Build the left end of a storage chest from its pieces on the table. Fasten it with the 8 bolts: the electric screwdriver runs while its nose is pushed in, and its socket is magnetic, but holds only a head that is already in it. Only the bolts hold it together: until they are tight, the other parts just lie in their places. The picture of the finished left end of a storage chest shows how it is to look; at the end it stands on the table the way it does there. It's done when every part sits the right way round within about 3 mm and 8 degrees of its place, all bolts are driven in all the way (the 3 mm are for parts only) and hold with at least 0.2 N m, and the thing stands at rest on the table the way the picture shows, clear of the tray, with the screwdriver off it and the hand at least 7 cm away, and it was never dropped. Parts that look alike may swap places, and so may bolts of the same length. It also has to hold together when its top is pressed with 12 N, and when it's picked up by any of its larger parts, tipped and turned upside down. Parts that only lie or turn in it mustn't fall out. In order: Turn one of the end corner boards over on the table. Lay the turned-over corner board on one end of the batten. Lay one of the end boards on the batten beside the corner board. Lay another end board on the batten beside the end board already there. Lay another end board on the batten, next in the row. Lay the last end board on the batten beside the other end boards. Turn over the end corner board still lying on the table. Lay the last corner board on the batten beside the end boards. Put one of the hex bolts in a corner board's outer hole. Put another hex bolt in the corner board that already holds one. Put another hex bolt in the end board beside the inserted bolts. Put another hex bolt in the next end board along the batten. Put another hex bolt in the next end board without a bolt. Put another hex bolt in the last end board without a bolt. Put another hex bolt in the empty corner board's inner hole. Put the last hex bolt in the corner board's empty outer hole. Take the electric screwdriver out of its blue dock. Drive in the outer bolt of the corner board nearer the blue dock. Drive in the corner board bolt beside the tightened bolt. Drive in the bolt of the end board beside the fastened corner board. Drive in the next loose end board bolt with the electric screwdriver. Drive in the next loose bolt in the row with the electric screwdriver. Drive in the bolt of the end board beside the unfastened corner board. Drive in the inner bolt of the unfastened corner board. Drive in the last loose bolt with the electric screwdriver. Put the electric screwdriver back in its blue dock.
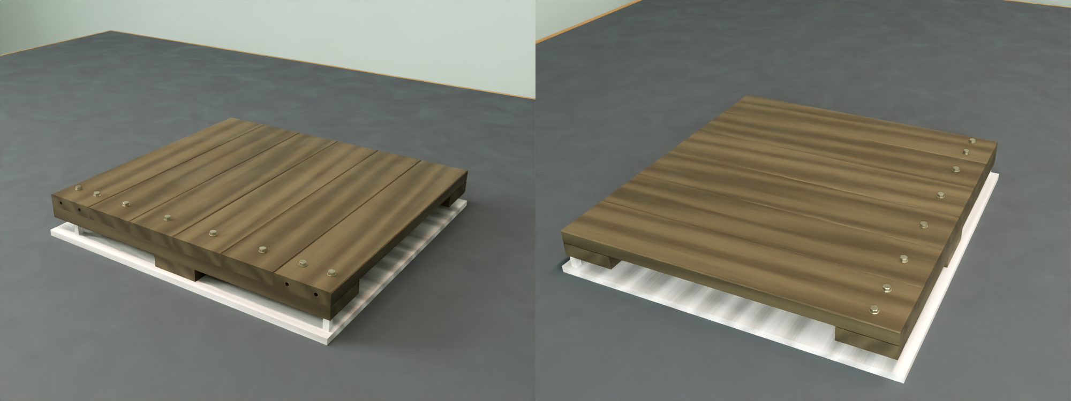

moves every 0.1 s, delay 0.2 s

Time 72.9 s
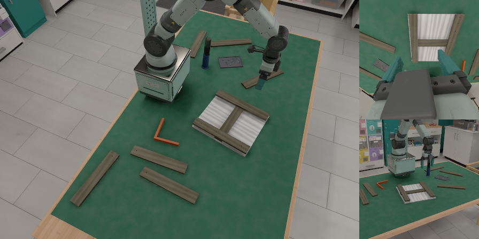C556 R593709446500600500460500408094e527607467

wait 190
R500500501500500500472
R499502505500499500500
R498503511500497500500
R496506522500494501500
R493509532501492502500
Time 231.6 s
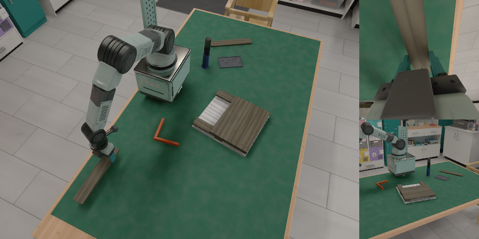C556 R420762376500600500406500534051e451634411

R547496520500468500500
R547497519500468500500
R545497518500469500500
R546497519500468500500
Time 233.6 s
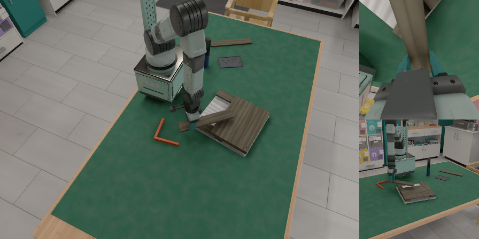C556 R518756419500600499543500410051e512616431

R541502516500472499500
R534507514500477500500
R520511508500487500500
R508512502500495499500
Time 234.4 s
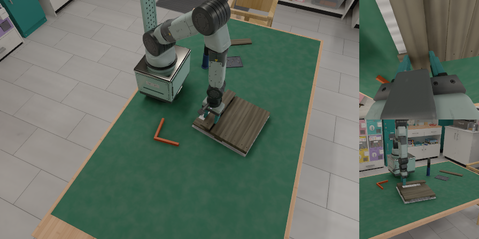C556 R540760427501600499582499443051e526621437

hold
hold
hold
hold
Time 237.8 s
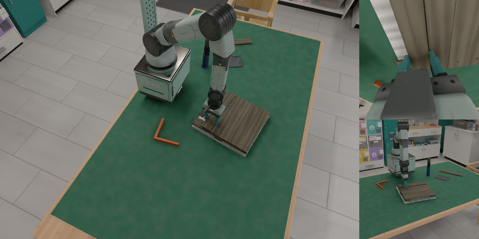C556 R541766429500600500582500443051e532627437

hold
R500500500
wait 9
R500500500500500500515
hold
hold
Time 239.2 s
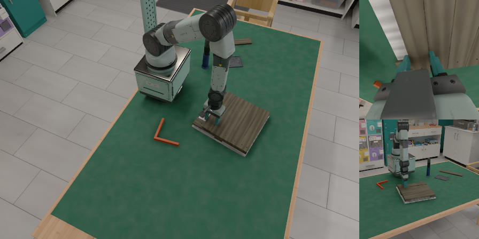C556 R542766429500600500582500443051e532627436

hold
R500499500
R500495501
R501490505
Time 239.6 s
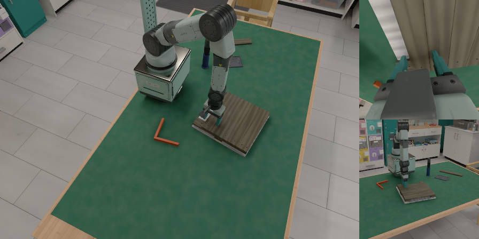C556 R542766429500600499582500443066e532627436

R504492519
R506497535
R508500543
R508501544
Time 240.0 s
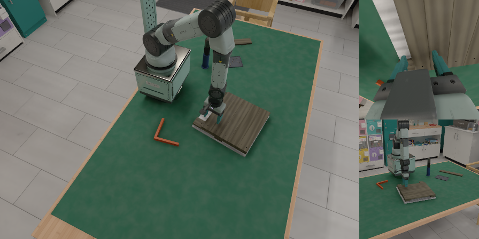C556 R543764434500600500582500443066e534624443

R506504534
R503507519501500500500
R501508509
R500507503
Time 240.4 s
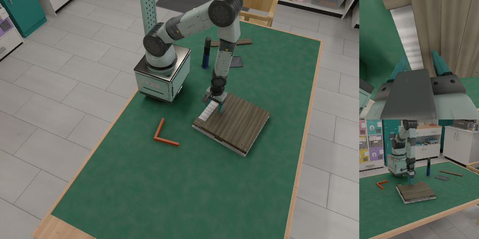C556 R546765451500600500582500443066e542625455

R500504501
R500502500
hold
hold
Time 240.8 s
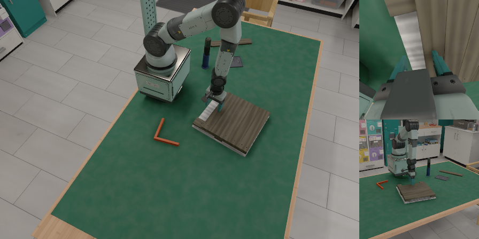C556 R546767452501600500582499443066e543626455

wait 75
R500497500
R500491501
R502479506500501501500
R504470513498502502500
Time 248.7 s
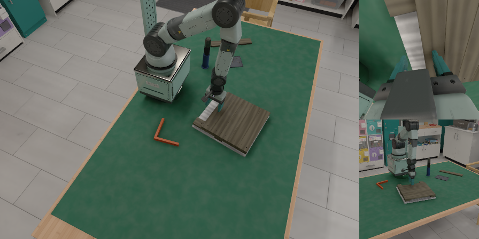C556 R546766452500600500582500443066e542625455

R508473525497505503500
R511483537496508504500
R513490545495509504500
R513493547495509504500
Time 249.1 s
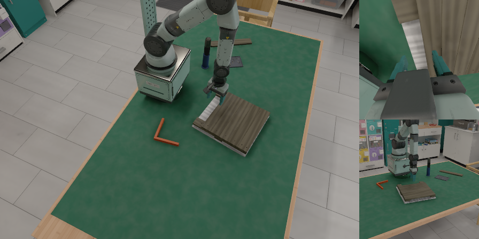C556 R549755462496600496578500437066e538616471

R511495548496509504500
R510496549496509504500
R509497549496509504500e497505549
R509498549497509504500
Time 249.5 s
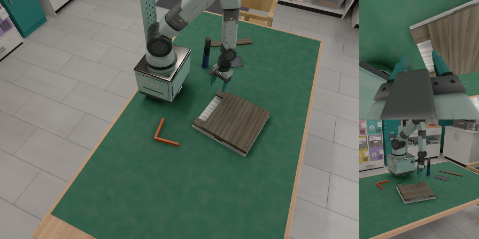C556 R553752480490599491570500428066e539615494

R510498551498509504500
R510497550498508504500
R509497549498508503500
R509497551498509503500
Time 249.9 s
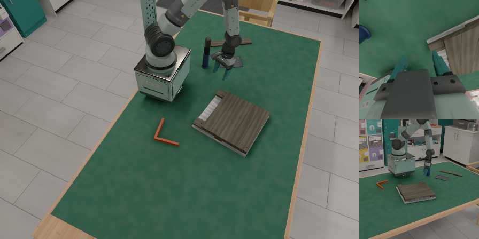C556 R557751501483598488560500420066e537618511

R508499550498509504500e496513531
R507500550498509504500
R506501550499509503500
R505502552499508502500
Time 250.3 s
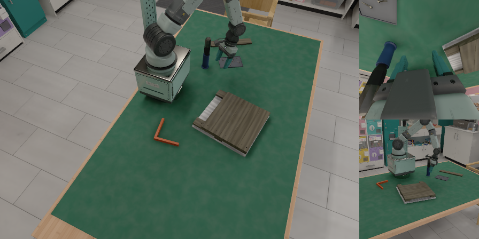C556 R561750525475596487548500412066e535623524

R504502552499508502500
R503503553500508501500
R503504552500509500500
R503504550500509500500
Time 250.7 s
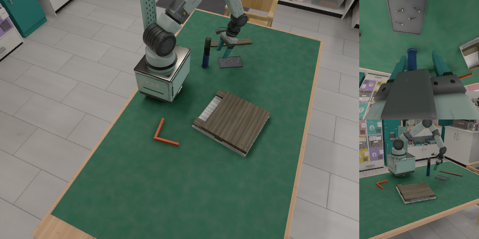C556 R562751544471595488538500407066e534630534

R503505551501508500500
R502507551501508499500
R500509551501508498500
R499509549501508497500
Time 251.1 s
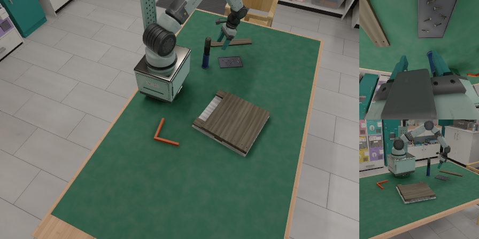C556 R564753569470595493524500403066e533639542

R498509547501508497500
R497509543501507496500e489520520
R498507532501505497500
R499505521501503498500
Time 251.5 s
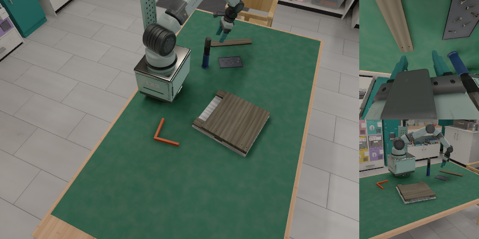C556 R563757587473596496515500401066e530648551

R501502509
R500501503
hold
R500500500
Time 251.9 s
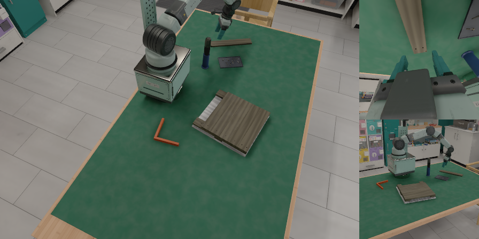C556 R563758595475597498511500401066e529651554

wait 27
R498503500500500498500
R494506500500500495500
R486512499501500491500
R479518498502500487500
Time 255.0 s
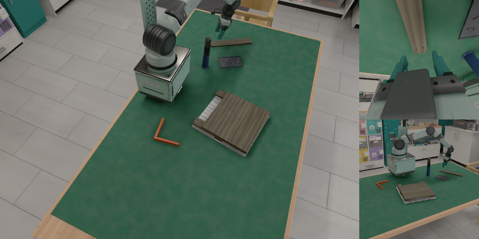C556 R562759595477597498511500401066e527650554

R477524497502499486500
R481527497501499488500
R488525498500500493500
R494520500500500497500
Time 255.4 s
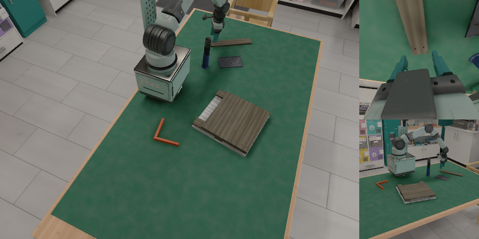C556 R554768594495600500511501401066e517647559

R499513500500500499500
R500507500
R500504499
R500502500
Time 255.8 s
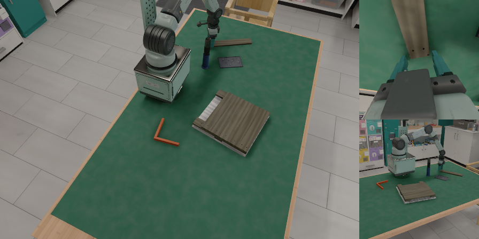C556 R552775593500600500511500401066e516651561

hold
R500501500
R500501500500500500460
R500500500500500500460
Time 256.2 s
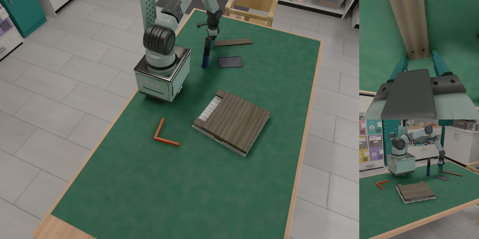C556 R552776593500600500511500401066e516651561

R500499500500500500460
R500500500500500500490
R500500500500500499490
R500500500500500499490
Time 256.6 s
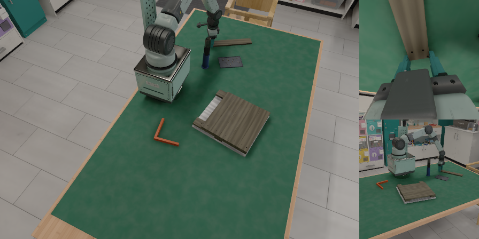C556 R551776593499600500511500401052e517651561

R500500500500500500500
hold
hold
hold
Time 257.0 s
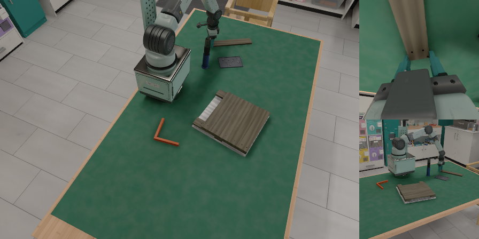C556 R551776593500600500511500401052e516651561

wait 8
R500496500
R500490500
R501478502500501503500
R501466503499503507500
R502455506499506512500
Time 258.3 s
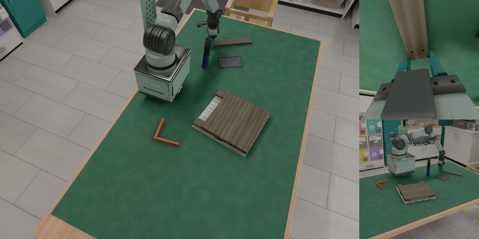C556 R551772593498600500511500401052e516648560

R502449508499508517500
R503447511500509521500e519493484
R503447512500510522500
R503447512501510523500
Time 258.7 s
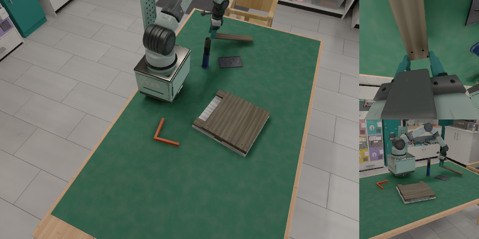C556 R552754596479598500502500400052e522642554

R502447512502510524500
R502446513503511525500
R501448514504512526500
R502451516506512526500
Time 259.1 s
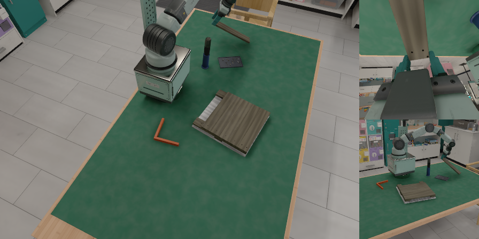C556 R553729602444583508485500401052e532645547

R503457516507511526500
R504462516508511525500
R506467517509512525500
R507472517510512525500
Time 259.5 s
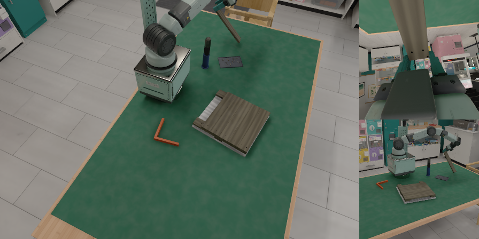C556 R554712607423559523471500404052e543653542

R509477517510512525500
R509482516511511523500
R509488515512512523500
R508499514513512522500
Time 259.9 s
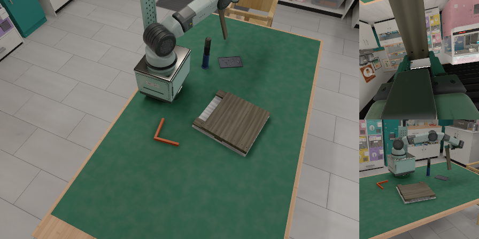C556 R557700615413524543455500411052e550665537

R509511514513511520500
R508517511511508516500
R506518508508506511500
R503514504505504506500
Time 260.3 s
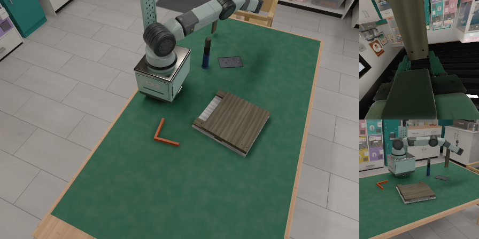C556 R561701620419489558442500419052e553679536

R501510501
R501506498499500500500
R503503496497500497500
R508503493494500492500
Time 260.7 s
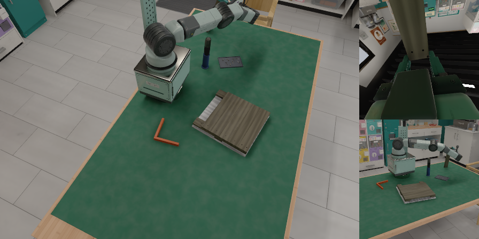C556 R562707622423480561438500422052e553685535

R513505489490500487500
R518508486487500483500
R521510484485500481500
R523514482484500480500
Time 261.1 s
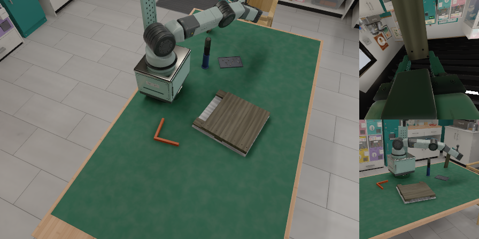C556 R566708618422496562438500421051e554679533

R524517481484500480500
R524519481485500481500
R524521480484500480500
R524525480484500480500
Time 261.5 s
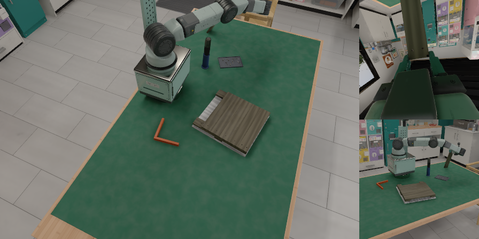C556 R577714609426535558438500422052e555673532

R524527480484500480500
R524532481484500480500
R523534483484500481490e493496511
R520537484485500481490
